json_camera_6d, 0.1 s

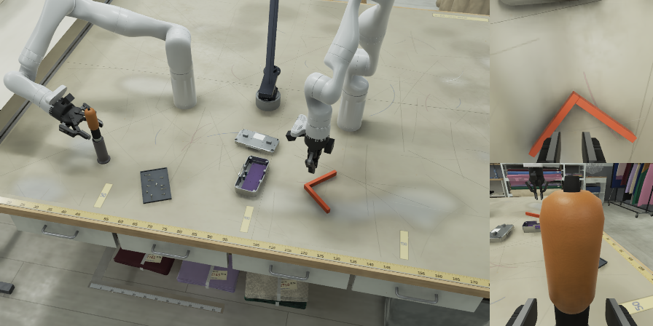R -528 -118 1761, 84 53 -5, -45 65 -61, 62. L 221 5 1652, 1 69 72, 40 -67 63, 20. Camera 1328, -1 -69 -72
{"right": {"position": [-0.528, -0.118, 1.761], "rotation": [0.293, -0.542, -0.787, -0.450, 0.649, -0.614], "gripper": 0.062}, "left": {"position": [0.221, 0.005, 1.652], "rotation": [-0.918, -0.282, 0.281, 0.398, -0.666, 0.631], "gripper": 0.020}}

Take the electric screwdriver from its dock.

{"right": {"position": [-0.524, -0.115, 1.759], "rotation": [0.296, -0.542, -0.787, -0.451, 0.647, -0.615], "gripper": 0.062}, "left": {"position": [0.221, 0.004, 1.652], "rotation": [-0.917, -0.281, 0.281, 0.398, -0.665, 0.632], "gripper": 0.020}}
